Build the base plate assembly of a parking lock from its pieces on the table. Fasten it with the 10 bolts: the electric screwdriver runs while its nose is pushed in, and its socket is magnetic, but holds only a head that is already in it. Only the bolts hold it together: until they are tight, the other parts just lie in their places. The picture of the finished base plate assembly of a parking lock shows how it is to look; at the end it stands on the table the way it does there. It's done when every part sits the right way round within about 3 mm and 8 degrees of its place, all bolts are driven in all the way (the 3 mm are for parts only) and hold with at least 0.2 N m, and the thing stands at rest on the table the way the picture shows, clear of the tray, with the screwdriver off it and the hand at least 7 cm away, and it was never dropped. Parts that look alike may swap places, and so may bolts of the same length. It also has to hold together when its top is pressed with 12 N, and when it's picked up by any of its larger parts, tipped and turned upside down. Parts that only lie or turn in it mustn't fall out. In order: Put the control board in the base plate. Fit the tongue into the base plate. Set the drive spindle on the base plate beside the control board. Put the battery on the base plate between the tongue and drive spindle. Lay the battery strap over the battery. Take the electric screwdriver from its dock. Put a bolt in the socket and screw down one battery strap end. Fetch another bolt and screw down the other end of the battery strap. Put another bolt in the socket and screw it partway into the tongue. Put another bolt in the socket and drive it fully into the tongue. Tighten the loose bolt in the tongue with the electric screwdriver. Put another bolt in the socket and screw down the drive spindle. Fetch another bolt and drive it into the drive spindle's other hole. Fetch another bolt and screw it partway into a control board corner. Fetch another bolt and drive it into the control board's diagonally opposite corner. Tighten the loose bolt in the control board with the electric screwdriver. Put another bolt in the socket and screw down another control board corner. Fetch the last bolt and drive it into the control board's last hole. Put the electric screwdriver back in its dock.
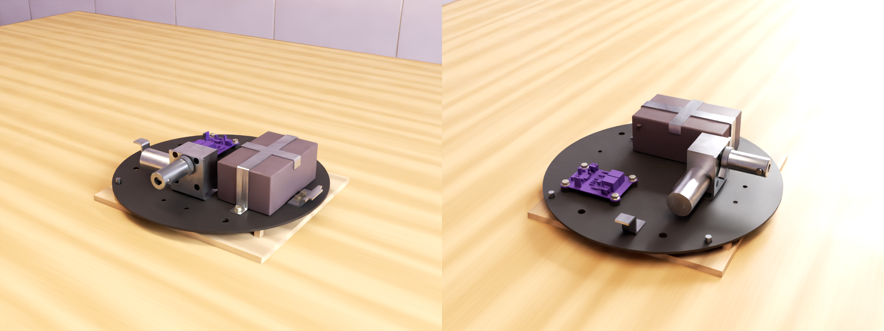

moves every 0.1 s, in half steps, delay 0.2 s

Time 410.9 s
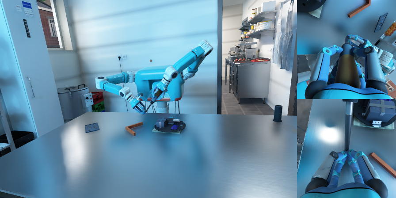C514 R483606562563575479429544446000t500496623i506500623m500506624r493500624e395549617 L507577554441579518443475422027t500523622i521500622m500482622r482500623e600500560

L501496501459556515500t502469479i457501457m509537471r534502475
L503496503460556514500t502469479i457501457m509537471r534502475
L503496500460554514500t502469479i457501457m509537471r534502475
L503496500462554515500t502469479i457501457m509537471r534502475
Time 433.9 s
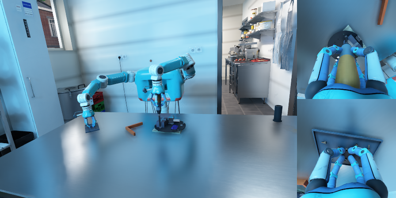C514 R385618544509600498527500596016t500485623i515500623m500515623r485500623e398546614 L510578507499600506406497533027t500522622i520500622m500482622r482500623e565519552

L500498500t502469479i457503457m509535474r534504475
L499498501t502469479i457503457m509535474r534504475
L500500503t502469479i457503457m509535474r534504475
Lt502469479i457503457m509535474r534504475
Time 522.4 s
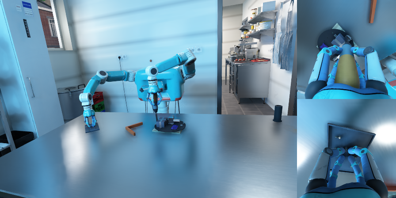C514 R383618547504600494598495480017t500485623i515500623m500515623r485500623e397537615 L506580523501600499405502532027t500522622i520500622m500482622r481500622e568511554

Lt502468478i458504462m509536471r534505475
Lt502468478i458504462m509536471r534505475
Ri502500501 Lt502468478i458504462m509536471r534505475
Lt502468478i458504462m509536471r534505475
Rt500495502 Lt502468478i458504462m509536471r534505475
Lt502468478i458504462m509536471r534505475
Lt502468478i458504462m509536471r534505475
Lt502468478i458504462m509536471r534505475
Ri501500500 Lt502468478i458504462m509536471r534505475
Rt500496501 Lt502468478i458504462m509536471r534505475
Lt502468478i458504462m509536471r534505475
Lt502468478i458504462m509536471r534505475
L501494501t502468478i458504462m509536471r534505475
Rt500496502 L499492501t502468478i458504462m509536471r534505475
Ri500500501 L497494500t502468478i458504462m509536471r534505475
Lt502468478i458504462m509536471r534505475
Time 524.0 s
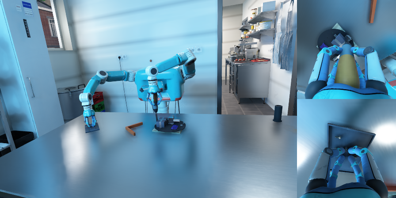C514 R383618547504600494598495480016t500485623i516500623m500515623r485500623e397537615 L506580523502600499405502532027t500522622i520500622m500482622r481500622e568511554

Lt502468478i458504462m509536471r534505475
L500496500t502468478i458504462m509536471r534505475
L500498500t502468478i458504462m509536471r534505475
L500500500t502468478i458504462m509536471r534505475
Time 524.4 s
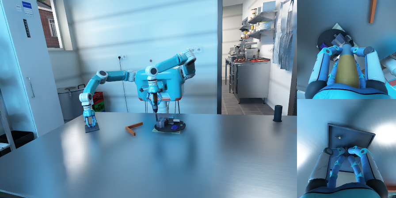C514 R383618547504600494598495480017t500485623i515500623m500515623r485500623e397537615 L505580523502600499405502532027t500522622i520500622m500482622r481500622e568511554

Rt500497501 Lt502468478i458504462m509536471r534505475
Lt502468478i458504462m509536471r534505475
Lt502468478i458504462m509536471r534505475
Lt502468478i458504462m509536471r534505475
Rt500498501 Lt502468478i458504462m509536471r534505475
Lt502468478i458504462m509536471r534505475
Lt502468478i458504462m509536471r534505475
Rt500499501i499500500 Lt502468478i458504462m509536471r534505475
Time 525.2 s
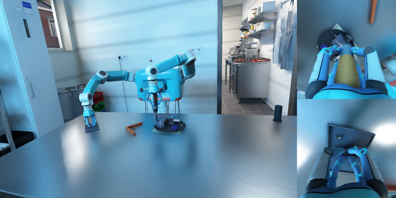C514 R383618547504600494598495480017t500484623i515500623m500515623r485500623e397537615 L505580522501600499405502532027t500522622i520500622m500482622r481500622e568512554

Ri499500500 Lt502468478i458504463m509536471r534505476
Ri499500500 Lt502468478i458504463m509536471r534505476
Ri501500500 Lt502468478i458504462m509536471r534505475
Lt502468478i458504462m509536471r534505475
Lt502468478i458504463m509536471r534505476
Lt502468478i458504463m509536471r534505476
Lt502468478i458504463m509536471r534505476
Lt502468478i458504463m509536471r534505476
Lt502468478i458504463m509536471r534505476
Lt502468478i458504463m509536471r534505476
Lt502468478i458504463m509536471r534505476
Lt502468478i458504463m509536471r534505476
Ri501500500 Lt502468478i458504463m509536471r534505476
Lt502468478i458504463m509536471r534505476
Lt502468478i458504463m509536471r534505476
Lt502468478i458504463m509536471r534505476
Lt502468478i458504463m509536471r534505476
Lt502468478i458504463m509536471r534505476
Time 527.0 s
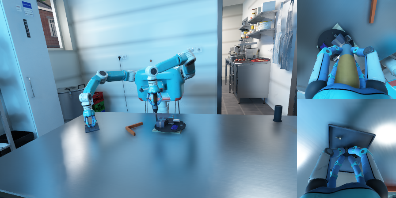C514 R383618547504600494598495480016t500486623i515500623m500515623r485500623e397537615 L505580522501600499405502532027t500522622i520500622m500482622r481500622e568512554

Lt502468478i458504463m509536471r534505476
Lt502468478i458504463m509536471r534505476
Lt502468478i458504463m509536471r534505476
Lt502468478i458504463m509536471r534505476
Lt502468478i458504463m509536471r534505476
Lt502468478i458504463m509536471r534505476
Lt502468478i458504463m509536471r534505476
Rt500497501 Lt502468478i458504463m509536471r534505476
Lt502468478i458504463m509536471r534505476
Lt502468478i458504463m509536471r534505476
Rt500497502 Lt502468478i458504463m509536471r534505476
Lt502468478i458504463m509536471r534505476
Ri500500501 Lt502468478i458504463m509536471r534505476
Lt502468478i458504463m509536471r534505476
Rt500504501i495500500m500496500r504500500 Lt502468478i458504463m509536471r534505476
R499504504t500505500i495500500 L500502503t502468478i458504463m509536471r534505476
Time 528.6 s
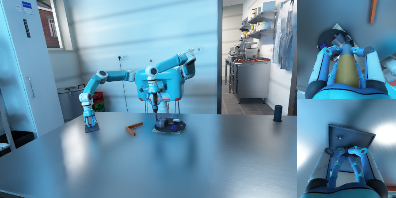C514 R383618547504600494598495480016t500485623i515500623m500515623r485500623e397537615 L505580522501600499405502532027t500522622i520500622m500482622r481500622e568512554

R500504506t500506499i494500499m500495500r505500500 L500504503t502468478i458504463m509536471r534505476
R501504507t500506499i494500499m500495500r505500500 L501506501t502468478i458504463m509536471r534505476
R500498506t500505500i495500500m500495500r505500500 L503508500t502468478i458504463m509536471r534505476
Rm500495500r505500500 Lt502468478i458504463m509536471r534505476
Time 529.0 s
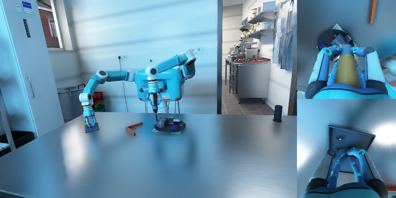C514 R382618547504600494598495480005t500492623i509500623m500510623r490500623e397537616 L505581523501600499405502533027t500522622i520500622m500482622r481500622e568512554

Rt500504500i495500500m500494500r506500500 L501506501501500499500t502468478i458504463m509536471r534505476
Rt500502499i497500499m500496498r504500498 Lt502468478i458504463m509536471r534505476
Rt500508496i489500494m500488493r512500493 Lt502468478i458504463m509536471r534505476
Rt500514492i481500488m500480487r520500487 L501506501t502468478i458504463m509536471r534505476
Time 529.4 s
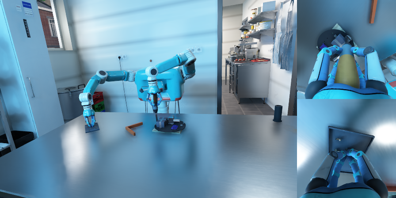C514 R382618548504600494598495480000t500494624i507500624m500508624r492500625e396536616 L505581522502600499405502533027t500522622i520500622m500482622r481500622e568512554

R501494501t500515491i479500486m500478485r523500485 Lt502468478i458504463m509536471r534505476
R501486501 Lt502468478i458504463m509536471r534505476
R500480500t500514491 Lt502468478i458504463m509536471r534505476
R500476500m500479486 Lt502468478i458504463m509536472r534505476
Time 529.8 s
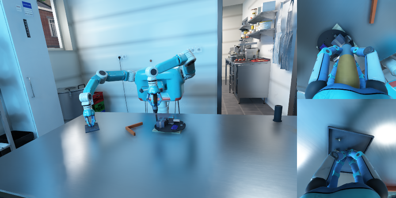C514 R382616548504600494598495480000t500496623i505500623m500506623r493500624e396536616 L505581522502600499405502533027t500522622i520500622m500482622r481500622e568512554

R501474501 L501506501t502468478i458504463m509536471r534505476
R501482501 Lt502468478i458504463m509536471r534505476
L503506503t502468478i458504463m509536471r534505476
Lt502468478i458504463m509536472r534505476
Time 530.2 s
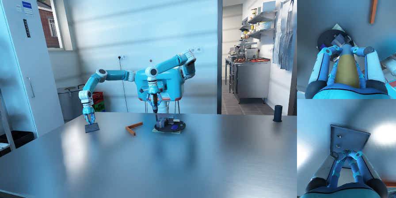C514 R382612548504600494598495480000t500496623i505500623m500506623r493500624e396533617 L505581522502600499405502532027t500522622i520500622m500482622r481500622e568512554

Lt502468478i458504463m509536472r534505476
L501502501t502468478i458504463m509536471r534505476
L501500501t502468478i458504463m509536471r534505476
L501496501t502468478i458504463m509536471r534505476
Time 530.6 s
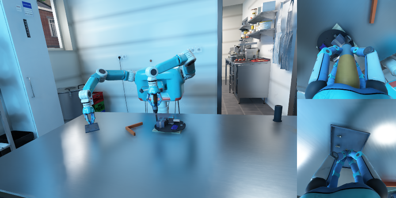C514 R382613548504600494598495480000t500496623i505500623m500506623r493500624e396533617 L505581522502600499405502532027t500522622i520500622m500482622r481500622e568512554

L501496501t502468478i458504463m509536472r534505476
Lt502468478i458504463m509536471r534505476
L501498501t502468478i458504463m509536471r534505476
Lt502468478i458504463m509536471r534505476
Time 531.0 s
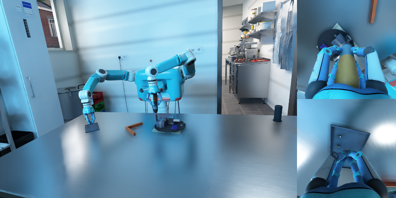C514 R382613548504600494598495480000t500496623i505500623m500506623r493500624e396533617 L506581522502600499405502533027t500522622i520500622m500482622r481500622e568512554

Lt502468478i458504463m509536471r534505476
Lt502468478i458504463m509536471r534505476
Lt502468478i458504463m509536471r534505476
Lt502468478i458504463m509536471r534505476
Lt502468478i458504463m509536471r534505476
Lt502468478i458504463m509536471r534505476
Lt502468478i458504463m509536471r534505476
Lt502468478i458504463m509536471r534505476
Lt502468478i458504463m509536471r534505476
Lt502468478i458504463m509536471r534505476
Lt502468478i458504463m509536471r534505476
Lt502468478i458504463m509536471r534505476
Lt502468478i458504463m509536471r534505476
Lt502468478i458504463m509536471r534505476
Lt502468478i458504463m509536471r534505476
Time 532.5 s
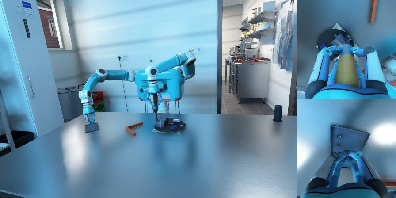C514 R382613548504600494598495480000t500496623i505500623m500506623r493500624e396533617 L506581522502600499405502533027t500522622i520500622m500482622r481500622e568512554

Lt502468478i458504463m509536471r534505476
Lt502468478i458504463m509536472r534505476
Lt502468478i458504463m509536472r534505476
Lt502468478i458504463m509536471r534505476
Lt502468478i458504463m509536471r534505476
Lt502468478i458504463m509536471r534505476
Lt502468478i458504463m509536472r534505476
Lt502468478i458504463m509536472r534505476
Lt502468478i458504463m509536471r534505476
Lt502468478i458504463m509536471r534505476
Lt502468478i458504463m509536471r534505476
Lt502468478i458504463m509536472r534505476
Lt502468478i458504463m509536472r534505476
Lt502468478i458504463m509536471r534505476
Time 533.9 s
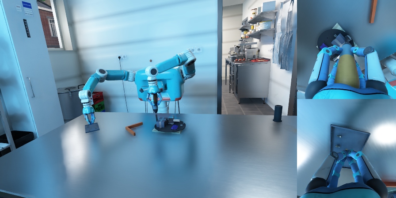C514 R382613548504600494598495480000t500496623i505500623m500506623r493500624e396533617 L506581522502600499405502533027t500522622i520500622m500482622r481500622e568512554

Lt502468478i458504463m509536471r534505476
Lt502468478i458504463m509536471r534505476
Lt502468478i458504463m509536472r534505476
Lt502468478i458504463m509536472r534505476
Lt502468478i458504463m509536472r534505476
Lt502468478i458504463m509536471r534505476
Lt502468478i458504463m509536471r534505476
Lt502468478i458504463m509536472r534505476
Lt502468478i458504463m509536472r534505476
Lt502468478i458504463m509536472r534505476
Lt502468478i458504463m509536471r534505476
Lt502468478i458504463m509536471r534505476
Lt502468478i458504463m509536472r534505476
Lt502468478i458504463m509536472r534505476
Lt502468478i458504463m509536472r534505476
Lt502468478i458504463m509536471r534505476
Lt502468478i458504463m509536471r534505476
Lt502468478i458504463m509536472r534505476
Lt502468478i458504463m509536472r534505476
Lt502468478i458504463m509536472r534505476
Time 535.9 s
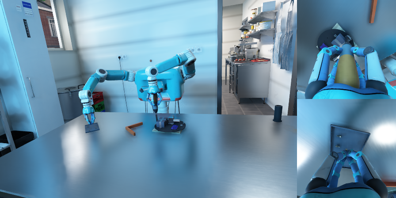C514 R382613548504600494598495480000t500496623i505500623m500506623r493500624e396533617 L506581522502600499405502533027t500522622i520500622m500482622r481500622e568512554

Lt502468478i458504463m509536471r534505476
Lt502468478i458504463m509536471r534505476
Lt502468478i458504463m509536472r534505476
Lt502468478i458504463m509536472r534505476
Lt502468478i458504463m509536472r534505476
Lt502468478i458504463m509536471r534505476
Lt502468478i458504463m509536471r534505476
Lt502468478i458504463m509536472r534505476
Lt502468478i458504463m509536472r534505476
Lt502468478i458504463m509536472r534505476
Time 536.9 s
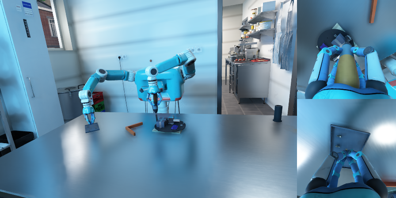C514 R382613548504600494598495480000t500496623i505500623m500506623r493500624e396533617 L506581522502600499405502533027t500522622i520500622m500482622r481500622e568512554

Lt502468478i458504463m509536472r534505476
Lt502468478i458504463m509536471r534505476
Lt502468478i458504463m509536471r534505476
Lt502468478i458504463m509536472r534505476
Lt502468478i458504463m509536472r534505476
Lt502468478i458504463m509536472r534505476
Lt502468478i458504463m509536472r534505476
Lt502468478i458504463m509536471r534505476
Lt502468478i458504463m509536471r534505476
Lt502468478i458504463m509536472r534505476
Lt502468478i458504463m509536472r534505476
Lt502468478i458504463m509536472r534505476
Lt502468478i458504463m509536471r534505476
Lt502468478i458504463m509536471r534505476
Lt502468478i458504463m509536472r534505476
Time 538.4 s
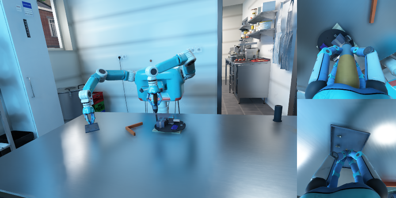C514 R382613548504600494598495480000t500496623i505500623m500506623r493500624e396533617 L506581522502600499405502533027t500522622i520500622m500482622r481500622e568512554

Lt502468478i458504463m509536472r534505476
Lt502468478i458504463m509536472r534505476
Lt502468478i458504463m509536471r534505476
Lt502468478i458504463m509536471r534505476
R507496501499494499500 Lt502468478i458504463m509536472r534505476
R520496503496480499500 Lt502468478i458504463m509536472r534505476
R538496505493460499500 Lt502468478i458504463m509536472r534505476
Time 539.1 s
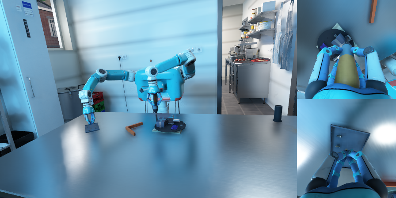C514 R384613548505600494598494484000t500496623i505500623m500506623r493500624e396533617 L506581522502600499405502533027t500522622i520500622m500482622r481500622e568512554

R555494508489440497500 Lt502468478i458504463m509536471r534505476
R569492511484426496500 Lt502468478i458504463m509536471r534505476
R575490511483416494500e487488521 Lt502468478i458504463m509536472r534505476
R578490511482414496500 Lt502468478i458504463m509536472r534505476
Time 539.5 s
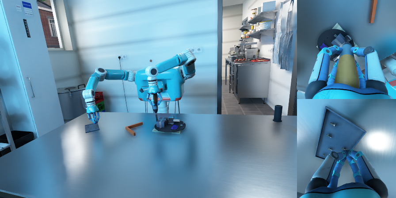C514 R394612549511599489597492524000t500496623i505500623m500506623r493500624e393531622 L506581522502600499405502533027t500522622i520500622m500482622r481500622e568512554

R579490509480414497500 Lt502468478i458504463m509536472r534505476
R582494512479412498500 Lt502468478i458504463m509536471r534505476
R582494512476414498500 Lt502468478i458504463m509536471r534505476
R581492511475414500500 Lt502468478i458504463m509536472r534505476
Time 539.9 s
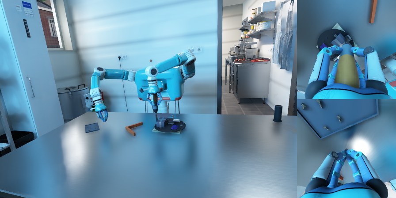C514 R412611551522597485561498579000t500496623i505500623m500506623r493500624e391530625 L506581522502600499405502533027t500522622i520500622m500482622r481500622e568511554

R578492511472416500500 Lt502468478i458504463m509536472r534505476
R578494511469416500500 Lt502468478i458504463m509536472r534505476
R576494512467418501500 Lt502468478i458504463m509536471r534505476
R578494514465418501500e500512497 L500492503t502468478i458504463m509536471r534505476
